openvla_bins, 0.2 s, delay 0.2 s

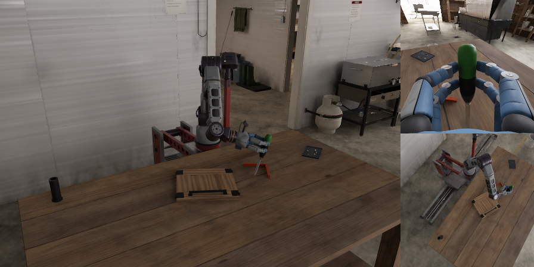R 308 55 1626, 96 25 13, 5 32 -95, 24, tips 18 -20 146, 18 21 146, -18 20 146, -18 -20 146. Base. Camera 881, 0 -92 -38

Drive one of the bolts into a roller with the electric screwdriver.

97 135 110 130 142 120 19 128 128 128 128 128 128 128 128 128 128 128 128 128 128 128
